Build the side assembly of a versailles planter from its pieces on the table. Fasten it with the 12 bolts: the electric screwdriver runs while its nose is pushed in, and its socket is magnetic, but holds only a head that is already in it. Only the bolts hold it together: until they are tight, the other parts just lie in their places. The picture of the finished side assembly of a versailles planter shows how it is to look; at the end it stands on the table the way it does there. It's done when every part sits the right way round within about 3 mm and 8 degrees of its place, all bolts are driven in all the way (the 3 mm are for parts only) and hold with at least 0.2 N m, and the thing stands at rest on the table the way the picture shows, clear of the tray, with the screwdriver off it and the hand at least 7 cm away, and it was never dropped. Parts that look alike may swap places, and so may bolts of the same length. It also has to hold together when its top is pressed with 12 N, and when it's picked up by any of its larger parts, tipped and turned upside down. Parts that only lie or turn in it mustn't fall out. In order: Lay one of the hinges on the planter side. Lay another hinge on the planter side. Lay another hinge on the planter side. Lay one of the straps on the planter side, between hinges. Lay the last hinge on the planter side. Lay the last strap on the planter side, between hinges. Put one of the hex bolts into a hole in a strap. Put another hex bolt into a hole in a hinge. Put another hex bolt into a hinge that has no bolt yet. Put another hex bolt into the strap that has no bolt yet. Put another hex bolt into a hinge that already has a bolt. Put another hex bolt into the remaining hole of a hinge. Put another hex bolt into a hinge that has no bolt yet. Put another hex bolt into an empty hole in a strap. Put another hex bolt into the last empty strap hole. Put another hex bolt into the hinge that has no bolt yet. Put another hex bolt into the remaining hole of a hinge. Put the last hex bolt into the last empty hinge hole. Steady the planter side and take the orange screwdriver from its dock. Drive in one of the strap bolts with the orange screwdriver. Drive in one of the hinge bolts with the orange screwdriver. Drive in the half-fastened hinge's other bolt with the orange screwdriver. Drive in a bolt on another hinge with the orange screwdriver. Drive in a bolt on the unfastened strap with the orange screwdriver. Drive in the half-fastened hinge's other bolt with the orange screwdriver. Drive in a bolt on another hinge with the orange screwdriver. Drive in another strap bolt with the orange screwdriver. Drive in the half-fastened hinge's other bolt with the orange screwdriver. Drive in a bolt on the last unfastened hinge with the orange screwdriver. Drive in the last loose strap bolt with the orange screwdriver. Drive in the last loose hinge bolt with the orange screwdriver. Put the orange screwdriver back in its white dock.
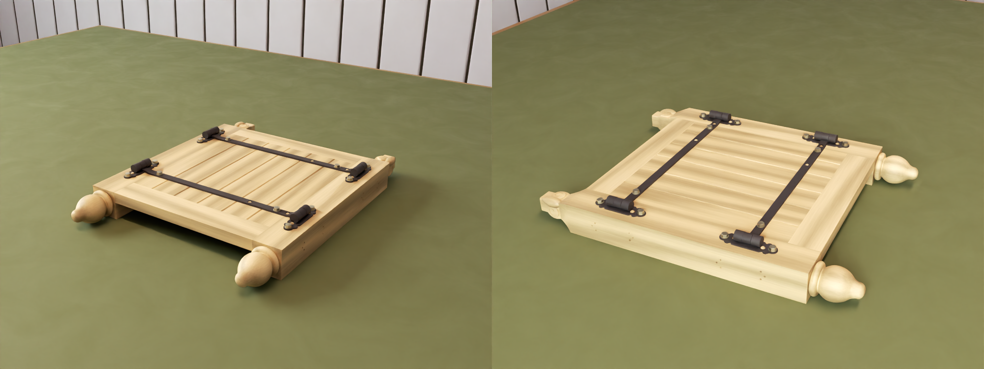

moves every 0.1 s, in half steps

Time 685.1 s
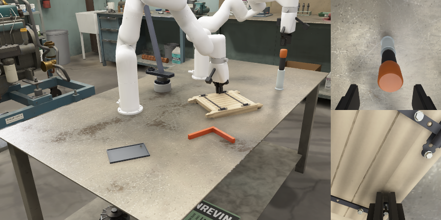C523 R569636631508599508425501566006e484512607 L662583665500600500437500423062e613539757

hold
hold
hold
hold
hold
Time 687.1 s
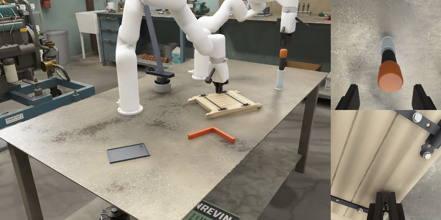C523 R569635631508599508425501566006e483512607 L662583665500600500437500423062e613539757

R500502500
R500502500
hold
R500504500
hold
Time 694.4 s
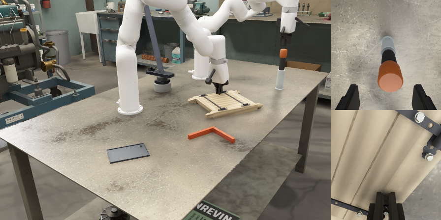C523 R569636631508599508425501566006e484512607 L662583665500600500437500423062e613539757

R500500502500500500508
hold
hold
hold
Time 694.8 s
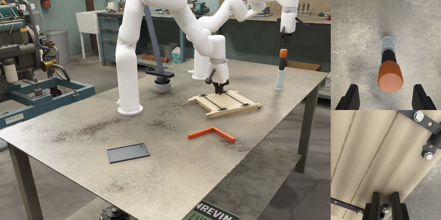C523 R569636631508599508425501566014e484512607 L662583665500600500437500423062e613539757

R500490498
R498476496
R492462484500498500500
R479456471500494500500
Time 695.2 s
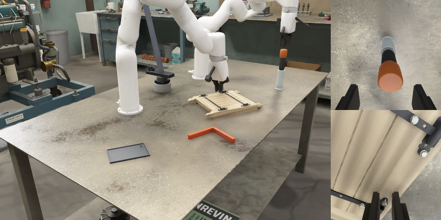C523 R568632630508599508424501565014e480511606 L662583665500600500437500423062e613539757

R463460447500488500500
R446468427500484502506
R438480416498482502500
R440482415498482502500
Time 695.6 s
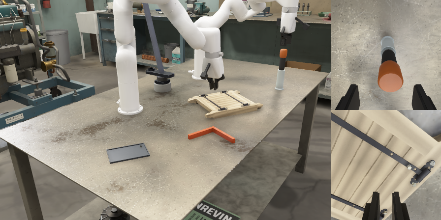C523 R560625618507599508419501559015e467507603 L662583665500600500437500423062e613539757

R436488414496482504500
R436492416496482504500
R436496418494480504500
R436494412492480504500
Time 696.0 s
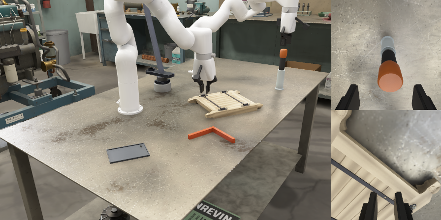C523 R545623598504600506411501545020e453506601 L662583665500600500437500423062e613539757

R438496414492480504500
R438500412490482506500
R436502414488482506500
R432500416488480504500e452508501
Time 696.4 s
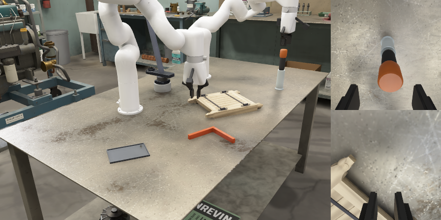C523 R532622580501600500405501532020e443507601 L662583665500600500437500423062e613539757

R430502414488480504500
R434504416488482504500
R438504412486482504500
R440506409486480502500
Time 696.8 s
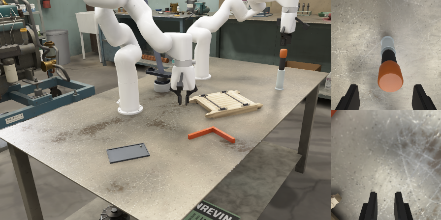C523 R517623561499600492402501518020e435508603 L662583665500600500437500423062e613539757

R440506411486480502500
R438506414484482502500
R436506414484482502500
R434512416484482500500e500500506
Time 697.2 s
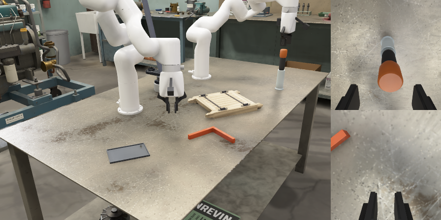C523 R504624543500598482400500504020e433509606 L662583665500600500437500423062e613539757

R432516412484480500500
R438518416484480500500
R438518414484482498500
R434520416484482498500
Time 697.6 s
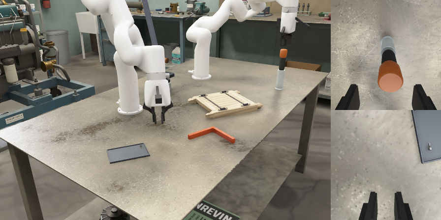C523 R490628525503596472401500489020e437508604 L662583665500600500437500423062e613539757

R438522423484482498500
R440524427486484498500
R453526443488488498500
R465522455490492498500
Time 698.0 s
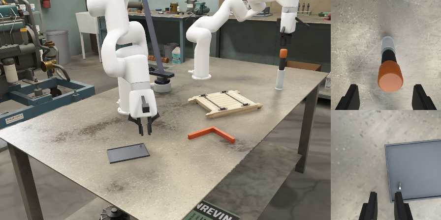C523 R479633510508593464402500478020e449506594 L662583665500600500437500423062e613539757

R477520471494492498500
R483514474494496498500
R492514486e519506474
R496514492
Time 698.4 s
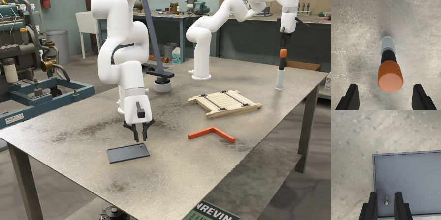C523 R475637506510592461403500475020e456508586 L662583665500600500437500423062e613539757

R498508494
R500504498500498500500
hold
hold
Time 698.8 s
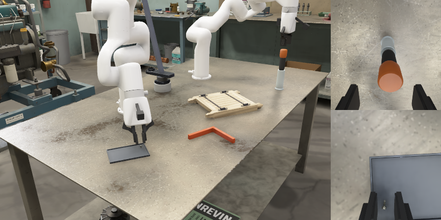C523 R475638505510591461403500474020e458508584 L662583665500600500437500423062e613539757

hold
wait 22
R500500500500500500491
R500502500500504500500
R500504502500508500500
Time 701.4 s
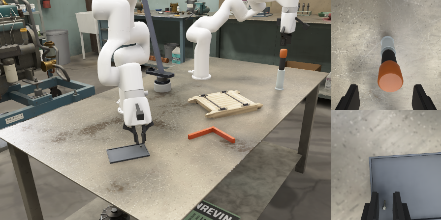C523 R475638505510591461403500476012e458508584 L662583665500600500437500423062e613539757

R502506502500512500500
R500506498500516500500
R500508496500514500500
R498512498498510500500
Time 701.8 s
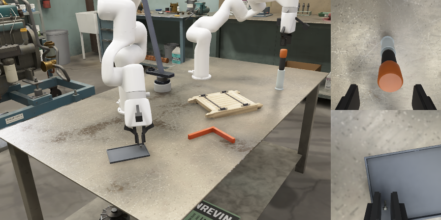C523 R475640505506592460401500486011e463508584 L662583665500600500437500423062e613539757

R500512498
R500512500
R502510500
R500508500
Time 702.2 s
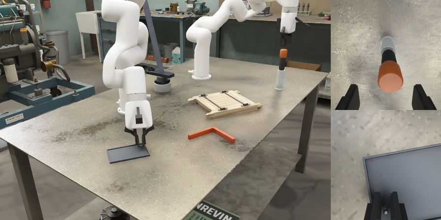C523 R475642505506591459401500487011e467510581 L662583665500600500437500423062e613539757

R500508500
R500508500
R500508502502500502489
hold
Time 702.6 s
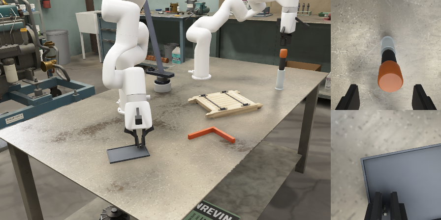C523 R475642505505591460401500487010e468510581 L662583665500600500437500423062e613539757

hold
R502504502
hold
hold
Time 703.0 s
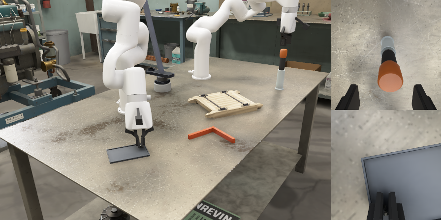C523 R475642505505591460401500487006e468510581 L662583665500600500437500423062e613539757

hold
hold
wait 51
R500494500500502500500
R500484500500506500500
